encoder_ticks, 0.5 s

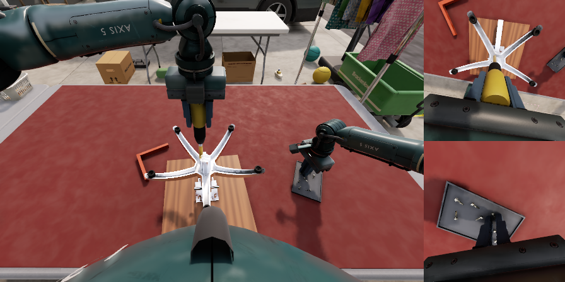R joints 64 50 -91 75 -101 66 -77, 494 -346 16, 0 0 -100, 97 25 0, 9. L joints 101 19 -89 94 -78 94 75, 434 31 316, -3 0 -100, -1 -100 0, 34. Torso joints 430. Base. Head 0 47. Camera 109 0 597, 68 0 -73, 0 -100 0
2779,2616,1012,2896,899,2796,1167,9,3197,2269,1030,3117,1162,3117,2899,34,430,0,0,2048,2049,2584

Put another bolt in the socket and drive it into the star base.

2779,2616,1012,2896,900,2796,1166,0,3198,2269,1031,3117,1163,3118,2900,0,430,0,0,2048,2049,2583
